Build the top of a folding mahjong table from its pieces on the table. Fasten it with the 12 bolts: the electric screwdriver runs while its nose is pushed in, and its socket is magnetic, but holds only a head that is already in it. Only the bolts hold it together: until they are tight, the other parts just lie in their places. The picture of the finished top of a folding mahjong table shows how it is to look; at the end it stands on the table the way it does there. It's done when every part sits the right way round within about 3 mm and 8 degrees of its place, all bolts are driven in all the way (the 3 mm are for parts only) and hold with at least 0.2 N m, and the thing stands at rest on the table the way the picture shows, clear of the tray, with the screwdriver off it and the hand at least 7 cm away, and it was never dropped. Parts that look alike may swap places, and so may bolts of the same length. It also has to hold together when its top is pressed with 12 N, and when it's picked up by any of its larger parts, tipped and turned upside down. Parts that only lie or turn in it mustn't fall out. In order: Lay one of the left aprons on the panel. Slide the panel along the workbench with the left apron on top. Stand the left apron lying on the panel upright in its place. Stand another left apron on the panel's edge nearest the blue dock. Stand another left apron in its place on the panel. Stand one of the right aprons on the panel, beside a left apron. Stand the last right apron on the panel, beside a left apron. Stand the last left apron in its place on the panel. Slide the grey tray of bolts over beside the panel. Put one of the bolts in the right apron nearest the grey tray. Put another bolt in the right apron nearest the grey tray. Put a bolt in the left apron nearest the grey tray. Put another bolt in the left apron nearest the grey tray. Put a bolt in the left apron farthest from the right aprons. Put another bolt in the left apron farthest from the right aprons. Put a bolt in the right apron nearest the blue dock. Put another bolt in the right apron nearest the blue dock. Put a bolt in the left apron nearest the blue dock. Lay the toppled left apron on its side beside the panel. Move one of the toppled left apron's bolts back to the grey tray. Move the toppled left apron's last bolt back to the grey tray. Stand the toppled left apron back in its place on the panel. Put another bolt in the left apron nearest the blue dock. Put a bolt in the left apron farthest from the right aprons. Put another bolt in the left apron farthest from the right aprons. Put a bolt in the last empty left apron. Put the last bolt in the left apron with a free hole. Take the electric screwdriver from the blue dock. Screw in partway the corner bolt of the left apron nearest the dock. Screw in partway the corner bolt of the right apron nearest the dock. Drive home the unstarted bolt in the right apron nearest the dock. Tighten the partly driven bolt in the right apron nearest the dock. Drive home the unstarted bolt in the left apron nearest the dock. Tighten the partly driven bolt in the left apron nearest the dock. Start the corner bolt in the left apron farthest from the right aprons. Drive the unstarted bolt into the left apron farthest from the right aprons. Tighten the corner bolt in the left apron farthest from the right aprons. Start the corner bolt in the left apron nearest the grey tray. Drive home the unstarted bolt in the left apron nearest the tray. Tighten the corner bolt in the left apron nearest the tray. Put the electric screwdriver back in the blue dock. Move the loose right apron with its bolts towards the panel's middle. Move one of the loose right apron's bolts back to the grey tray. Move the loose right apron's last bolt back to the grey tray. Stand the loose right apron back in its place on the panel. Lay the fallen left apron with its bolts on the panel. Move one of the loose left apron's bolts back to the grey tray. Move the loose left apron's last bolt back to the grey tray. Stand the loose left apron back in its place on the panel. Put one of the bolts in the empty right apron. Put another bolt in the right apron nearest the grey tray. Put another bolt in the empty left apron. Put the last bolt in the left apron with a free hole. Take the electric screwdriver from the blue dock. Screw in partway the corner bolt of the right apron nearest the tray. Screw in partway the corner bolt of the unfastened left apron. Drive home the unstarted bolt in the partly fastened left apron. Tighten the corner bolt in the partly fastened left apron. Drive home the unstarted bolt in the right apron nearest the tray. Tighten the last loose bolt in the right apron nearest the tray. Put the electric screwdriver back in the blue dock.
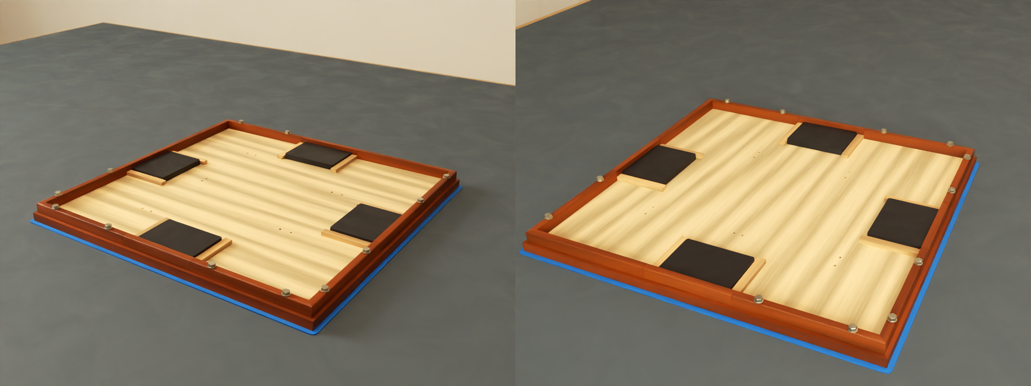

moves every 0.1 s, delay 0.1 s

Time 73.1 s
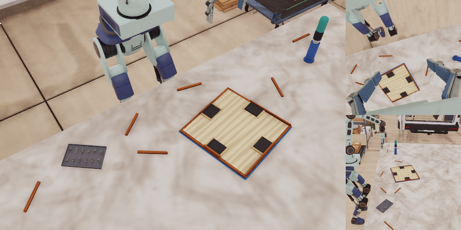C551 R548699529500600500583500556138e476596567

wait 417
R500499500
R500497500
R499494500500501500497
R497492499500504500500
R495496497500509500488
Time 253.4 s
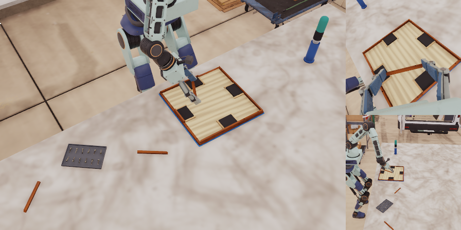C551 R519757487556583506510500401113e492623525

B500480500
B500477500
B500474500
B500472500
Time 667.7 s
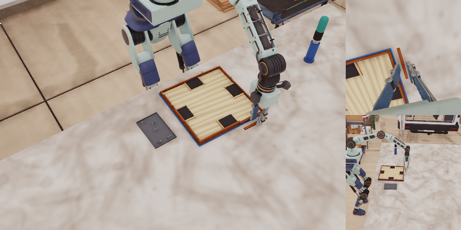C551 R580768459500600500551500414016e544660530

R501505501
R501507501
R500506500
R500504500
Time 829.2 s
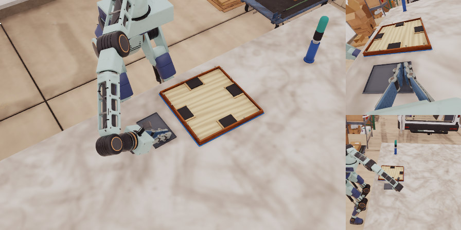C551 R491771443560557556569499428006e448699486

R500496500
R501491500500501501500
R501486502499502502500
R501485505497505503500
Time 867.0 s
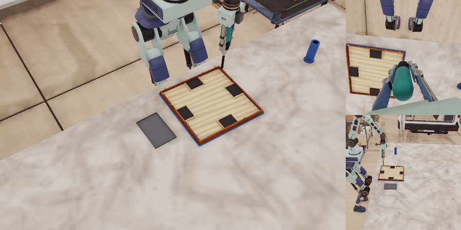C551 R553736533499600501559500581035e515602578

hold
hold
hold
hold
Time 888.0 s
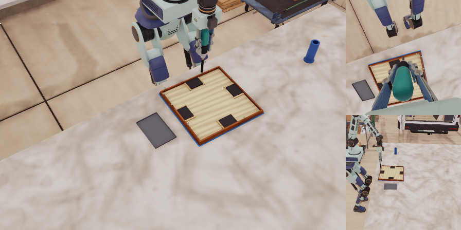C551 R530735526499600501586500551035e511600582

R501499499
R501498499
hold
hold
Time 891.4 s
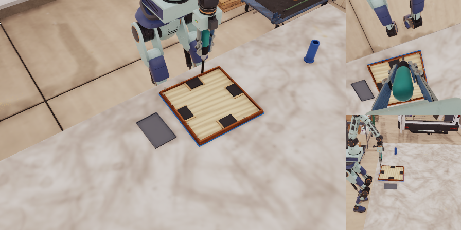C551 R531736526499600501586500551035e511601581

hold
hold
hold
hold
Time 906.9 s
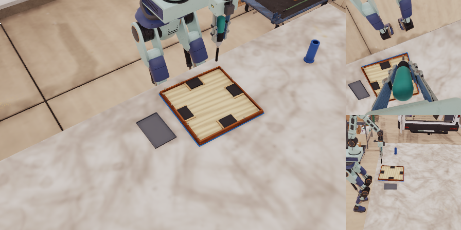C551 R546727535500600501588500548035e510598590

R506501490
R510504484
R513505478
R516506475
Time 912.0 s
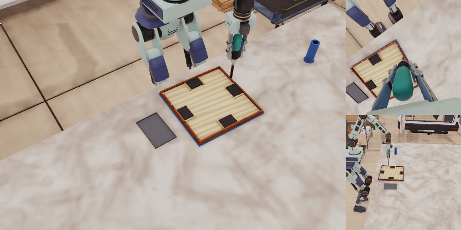C551 R561735517500600500596500528035e524606572

R501499502
R502498502
hold
hold
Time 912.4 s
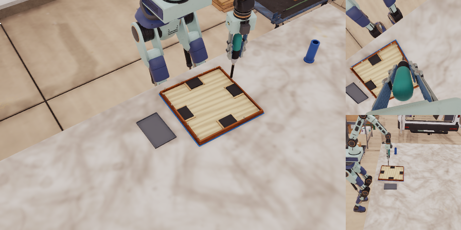C551 R562735518500600500596500528035e525606572

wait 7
R500499500
R501500500
hold
hold
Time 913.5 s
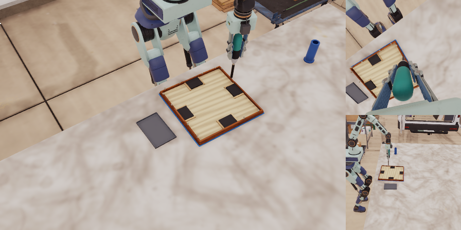C551 R562735518500600500596500528035e525607572

hold
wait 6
R499502500
R499505500
R500505500
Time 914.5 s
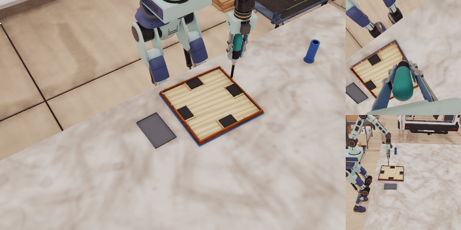C551 R562735518500600500596500528035e525607572

R500504501
R500504501
R500505500
hold
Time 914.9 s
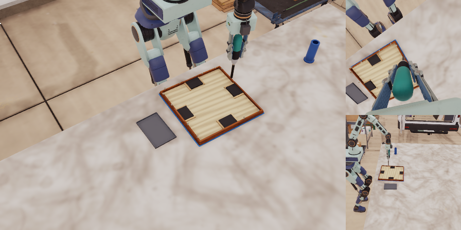C551 R562736518500600500596500528035e525607571

R500504500
hold
hold
hold
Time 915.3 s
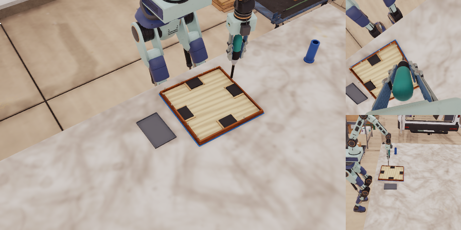C551 R562736518500600501596500528035e525607571

hold
hold
hold
R500504501
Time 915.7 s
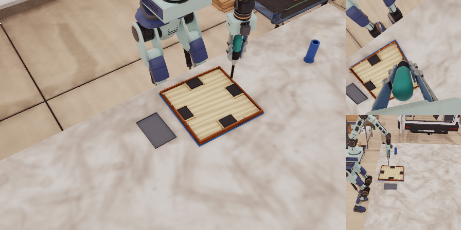C551 R562736518500600500596500528035e525607571

hold
hold
R500504500
hold
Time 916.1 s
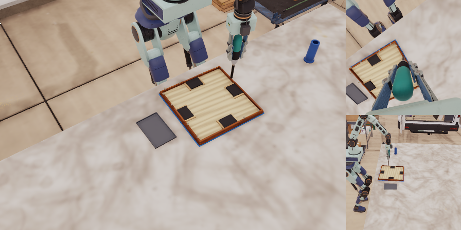C551 R562737518500600500596500528035e525607571

hold
hold
hold
hold
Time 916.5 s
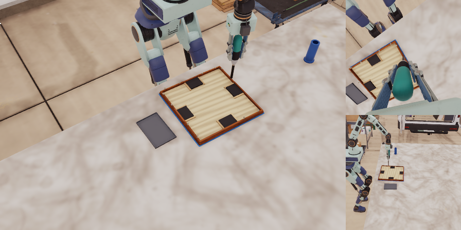C551 R562737518500600500596500528035e525607571

hold
R500504500
hold
R500504500
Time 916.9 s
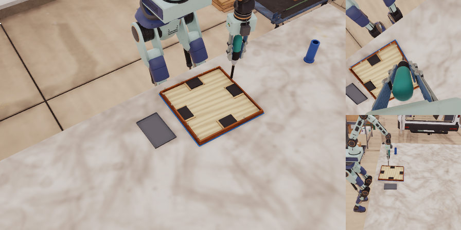C551 R562737518500600500596500528035e525607571

hold
R500504501
hold
R500504500
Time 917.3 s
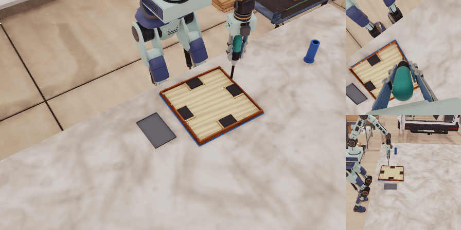C551 R562737518500600500596500528035e526607571

R500504500
hold
hold
R500504501
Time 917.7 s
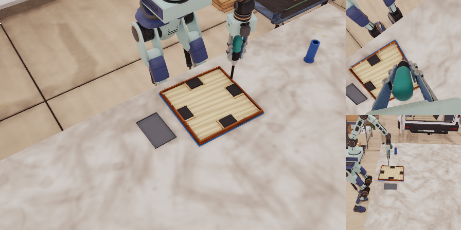C551 R562737518500600500596500528035e526607571

hold
R500504500
hold
R500504500
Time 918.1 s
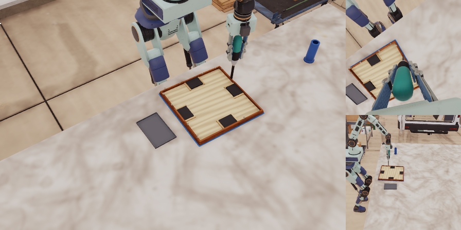C551 R562737518500600500596500528035e526607571

hold
hold
R500505500
hold
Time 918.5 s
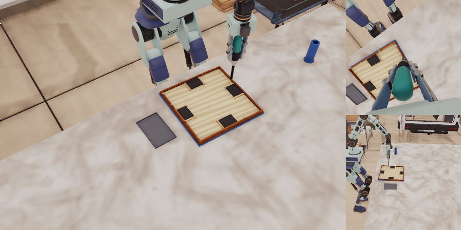C551 R562738518500600500596500528035e526607571

hold
hold
hold
hold
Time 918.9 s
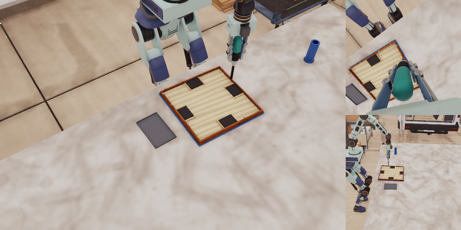C551 R562738518500600501596500528035e526607570

hold
hold
R500504500
R500505500500501500500
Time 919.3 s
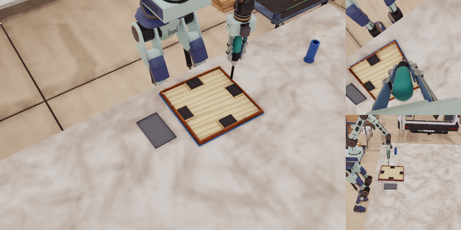C551 R562738518500600500596500528035e526607570

hold
hold
hold
hold
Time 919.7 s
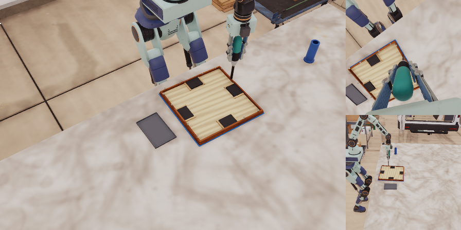C551 R562738518500600500596500528035e526608570

Re505501501
R499493501
R500471501
R499462501
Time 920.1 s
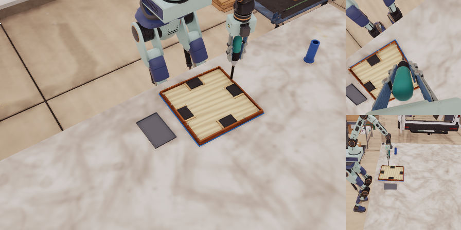C551 R562737518500600501596500528035e526607572

R500474500
hold
hold
hold
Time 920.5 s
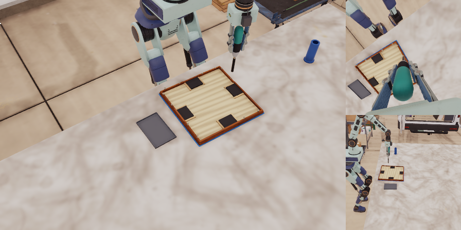C551 R562727518500600501596500528035e523604577

hold
hold
hold
hold
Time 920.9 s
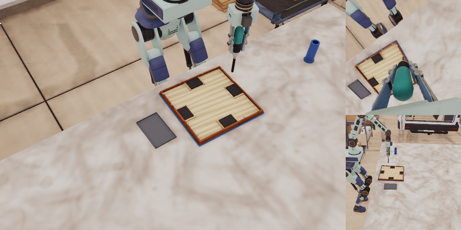C551 R562727518500600500596500528035e523604577

hold
R498500502
R495501507
R491503514500501500500
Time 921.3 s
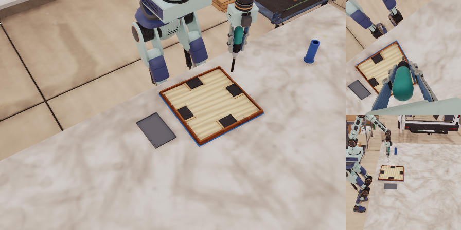C551 R561727519500600501596500528035e522604577

R487506522500502500500
R485509526
R485509525500501500500
R487509520
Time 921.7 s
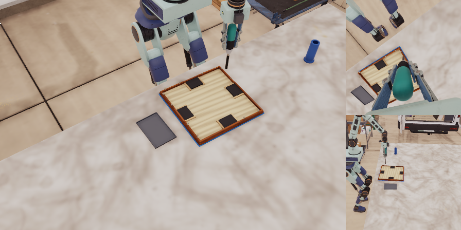C551 R555731529500600500597500526035e518601583

R492508512501501500500
R497507505
R499505502
R500503501
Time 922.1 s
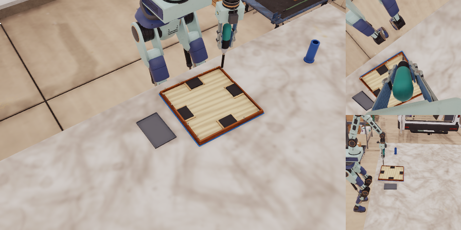C551 R553734533500600501597500525035e518601583

hold
hold
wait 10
R500502500
R500506500
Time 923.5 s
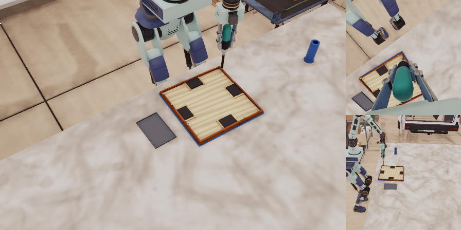C551 R553735533500600501597500525035e519601582

R500505500
R500502500
R500503500
R500504500
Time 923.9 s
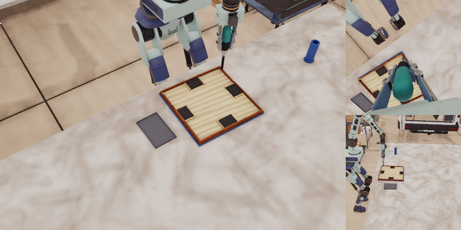C551 R553737533500600501597500525035e519602581

hold
hold
R499503500
hold
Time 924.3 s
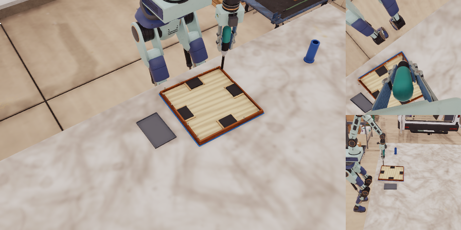C551 R553737533500600501597500525035e520602581

hold
hold
R500503501499500501500
hold
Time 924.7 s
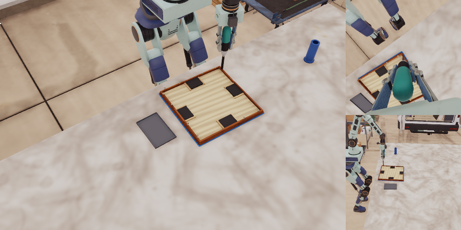C551 R553737533500600501597499525035e520602581

hold
hold
R499503499
hold
